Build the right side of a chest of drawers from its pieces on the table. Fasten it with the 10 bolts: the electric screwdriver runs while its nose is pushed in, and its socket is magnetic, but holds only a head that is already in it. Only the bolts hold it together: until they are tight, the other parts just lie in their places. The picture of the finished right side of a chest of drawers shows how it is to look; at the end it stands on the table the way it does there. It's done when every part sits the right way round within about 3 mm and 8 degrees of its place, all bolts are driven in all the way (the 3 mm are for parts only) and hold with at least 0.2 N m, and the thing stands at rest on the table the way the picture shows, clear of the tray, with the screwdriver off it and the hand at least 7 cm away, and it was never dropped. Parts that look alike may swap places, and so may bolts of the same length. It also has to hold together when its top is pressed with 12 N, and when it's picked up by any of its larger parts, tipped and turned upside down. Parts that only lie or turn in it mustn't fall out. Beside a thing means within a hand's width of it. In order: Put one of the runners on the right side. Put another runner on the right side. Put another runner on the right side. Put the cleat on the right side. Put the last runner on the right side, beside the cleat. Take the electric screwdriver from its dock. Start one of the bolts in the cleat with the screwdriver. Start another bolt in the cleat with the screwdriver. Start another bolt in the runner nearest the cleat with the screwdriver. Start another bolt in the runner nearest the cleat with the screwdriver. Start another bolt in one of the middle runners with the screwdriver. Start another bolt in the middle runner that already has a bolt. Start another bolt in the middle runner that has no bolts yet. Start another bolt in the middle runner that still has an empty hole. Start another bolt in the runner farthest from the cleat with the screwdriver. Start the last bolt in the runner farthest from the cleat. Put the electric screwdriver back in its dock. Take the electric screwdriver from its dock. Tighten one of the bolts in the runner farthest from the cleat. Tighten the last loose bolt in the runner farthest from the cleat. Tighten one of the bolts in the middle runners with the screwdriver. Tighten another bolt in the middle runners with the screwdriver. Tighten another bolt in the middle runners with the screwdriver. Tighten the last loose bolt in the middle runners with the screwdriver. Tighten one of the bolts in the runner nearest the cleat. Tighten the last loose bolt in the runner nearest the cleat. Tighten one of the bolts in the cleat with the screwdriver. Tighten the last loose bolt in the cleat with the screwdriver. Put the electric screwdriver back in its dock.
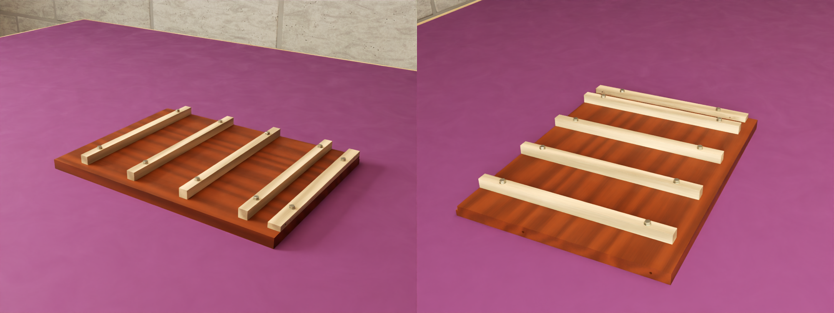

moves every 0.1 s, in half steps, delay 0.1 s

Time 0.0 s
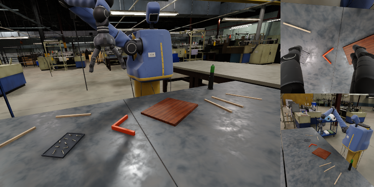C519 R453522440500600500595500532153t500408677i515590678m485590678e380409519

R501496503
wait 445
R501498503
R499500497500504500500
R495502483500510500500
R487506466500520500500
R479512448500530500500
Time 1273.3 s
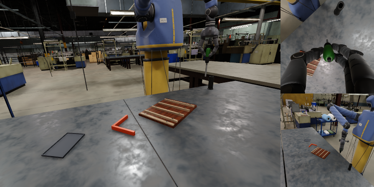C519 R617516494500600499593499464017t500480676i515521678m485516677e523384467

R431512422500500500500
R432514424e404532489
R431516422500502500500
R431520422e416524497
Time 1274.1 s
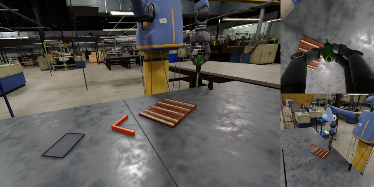C519 R587526460502600501593498464017t500480676i515521678m485516677e488392466

R439540433e451528501
R451538442
R462538452498500499500
R472544466e484532498
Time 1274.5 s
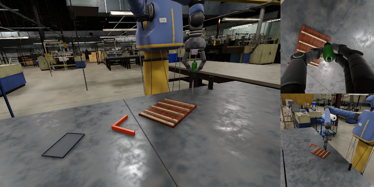C519 R576535447502600501593498464017t500480676i515521678m485516677e480398466

R482542481
R493534491
R497522501
R499510504
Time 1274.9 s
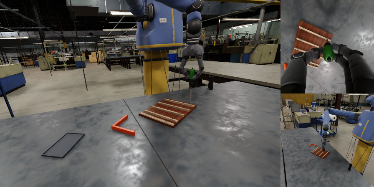C519 R573543444502600501593498464016t500480676i515521678m485516677e480403465

hold
R501496503
hold
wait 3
R501496503
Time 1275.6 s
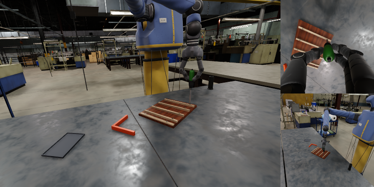C519 R573544444502600500593498464016t500480676i515521678m485516677e479403465

hold
hold
hold
Ri500477490
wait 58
R501500503
R501504503
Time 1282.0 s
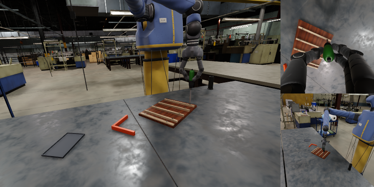C519 R573544444502600500593498464016t500480676i515521678m485516677e480404465

R501504503
R499502502
R501502503e503504499
R501502503
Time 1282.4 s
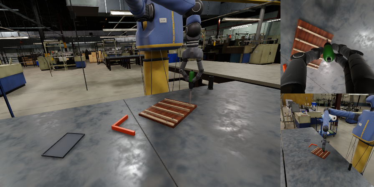C519 R573546444502600500593498464016t500480676i515521678m485516677e480404465

R501504503
R501506503
R501508503
R501508503
